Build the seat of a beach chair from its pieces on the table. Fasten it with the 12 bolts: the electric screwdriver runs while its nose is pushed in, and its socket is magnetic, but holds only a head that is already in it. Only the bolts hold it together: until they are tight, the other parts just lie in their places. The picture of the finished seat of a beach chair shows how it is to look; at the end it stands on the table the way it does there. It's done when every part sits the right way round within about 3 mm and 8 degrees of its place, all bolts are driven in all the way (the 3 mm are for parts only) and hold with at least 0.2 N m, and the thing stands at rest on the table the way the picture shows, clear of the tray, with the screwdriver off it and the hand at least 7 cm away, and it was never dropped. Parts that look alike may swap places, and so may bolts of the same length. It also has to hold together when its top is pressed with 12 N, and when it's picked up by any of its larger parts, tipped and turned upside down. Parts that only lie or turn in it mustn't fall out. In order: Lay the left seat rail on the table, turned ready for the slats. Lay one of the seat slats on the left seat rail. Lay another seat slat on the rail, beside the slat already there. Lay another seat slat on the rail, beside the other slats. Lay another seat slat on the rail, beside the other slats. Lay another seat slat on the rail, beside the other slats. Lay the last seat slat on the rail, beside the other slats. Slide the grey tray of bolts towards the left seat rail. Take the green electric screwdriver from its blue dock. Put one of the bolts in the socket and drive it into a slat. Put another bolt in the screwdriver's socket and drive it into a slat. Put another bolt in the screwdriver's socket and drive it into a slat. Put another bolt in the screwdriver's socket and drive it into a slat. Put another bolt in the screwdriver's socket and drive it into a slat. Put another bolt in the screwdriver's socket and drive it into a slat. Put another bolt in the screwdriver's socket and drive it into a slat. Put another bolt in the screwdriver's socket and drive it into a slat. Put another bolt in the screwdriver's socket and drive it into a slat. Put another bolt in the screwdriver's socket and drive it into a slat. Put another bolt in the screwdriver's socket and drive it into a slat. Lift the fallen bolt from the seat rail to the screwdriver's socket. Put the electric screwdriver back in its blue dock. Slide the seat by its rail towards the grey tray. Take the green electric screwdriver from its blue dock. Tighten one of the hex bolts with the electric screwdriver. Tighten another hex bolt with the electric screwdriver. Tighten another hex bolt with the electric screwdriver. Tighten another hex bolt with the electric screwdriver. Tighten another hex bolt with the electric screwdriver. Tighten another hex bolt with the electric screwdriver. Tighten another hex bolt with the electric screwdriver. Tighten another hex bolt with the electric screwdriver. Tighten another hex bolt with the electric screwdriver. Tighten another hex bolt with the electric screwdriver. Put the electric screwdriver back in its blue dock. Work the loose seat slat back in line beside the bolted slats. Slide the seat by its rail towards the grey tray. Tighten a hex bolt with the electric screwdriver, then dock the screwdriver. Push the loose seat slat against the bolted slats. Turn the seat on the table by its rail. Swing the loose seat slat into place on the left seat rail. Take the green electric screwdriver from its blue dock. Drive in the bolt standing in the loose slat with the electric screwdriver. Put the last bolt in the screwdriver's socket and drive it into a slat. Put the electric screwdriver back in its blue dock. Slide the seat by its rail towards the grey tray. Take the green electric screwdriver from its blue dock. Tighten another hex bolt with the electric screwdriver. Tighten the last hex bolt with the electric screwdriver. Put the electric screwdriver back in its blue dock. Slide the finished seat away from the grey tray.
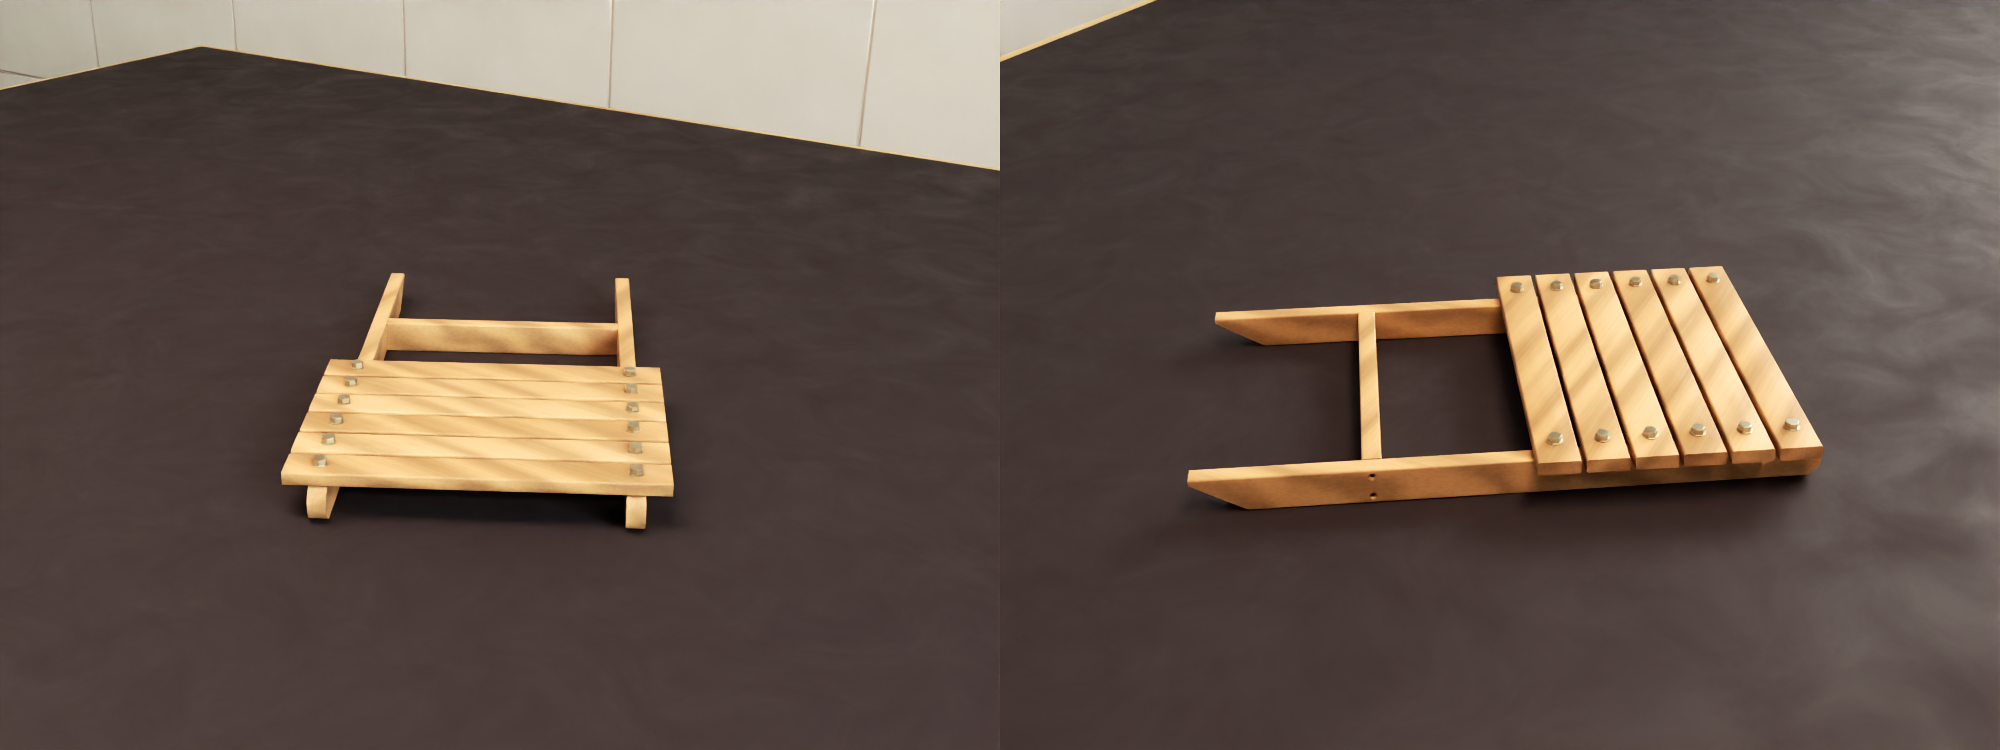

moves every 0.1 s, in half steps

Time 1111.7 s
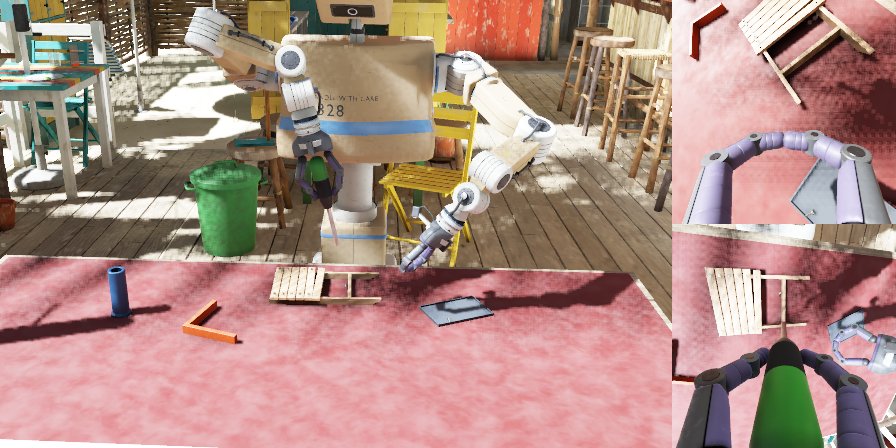C522 R495643646524597495597476495028t500478645i500523646e430555668 L544686625444583503553532579000t500508629i500493630e617613663

L584512454472552431500t500503501i500496501
L575528459481548439500i500498500
L566542462487542445500
L552552470493534456500
L535552480495524468500
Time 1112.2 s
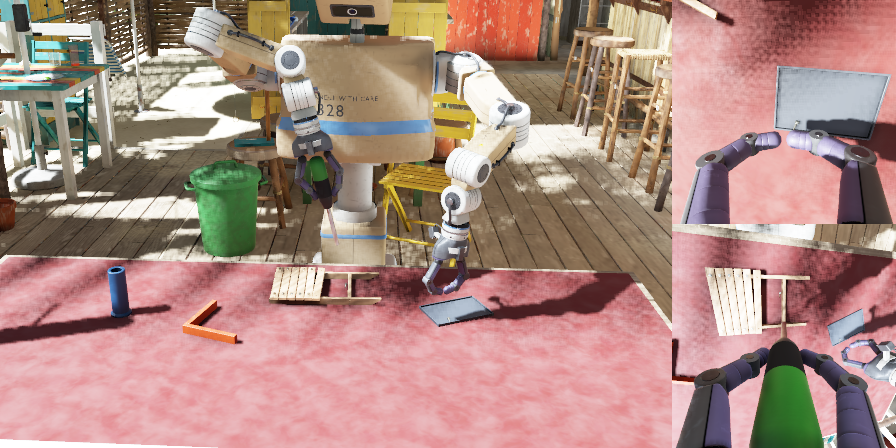C522 R495643646524597495597476495028t500478645i500523646e430555668 L564695614492600501589507546004t500511630i500490630e599604654

L520546491496514481500
L512536497
L505520501
hold
hold
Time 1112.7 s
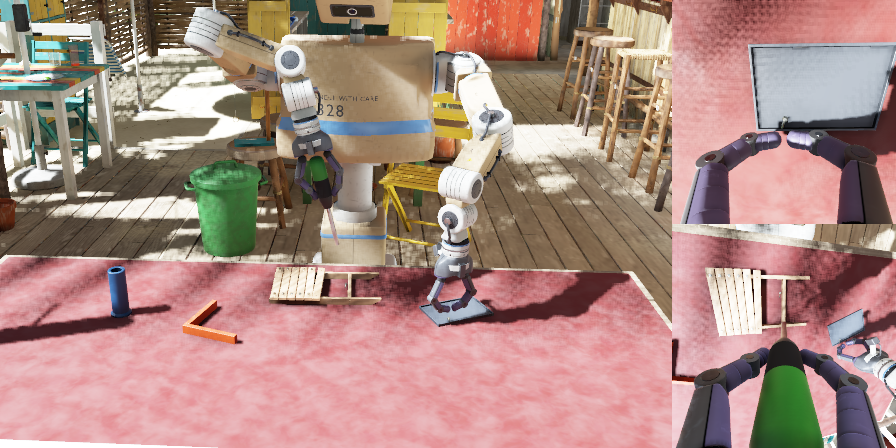C522 R495643646524597495597476495028t500478645i500523646e430555668 L567704612500600500592501540004t500511630i500490630e592608654

L500498504500500500500
hold
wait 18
Lt500501500i500499500
L500496504500506500500
L499496505500518500500
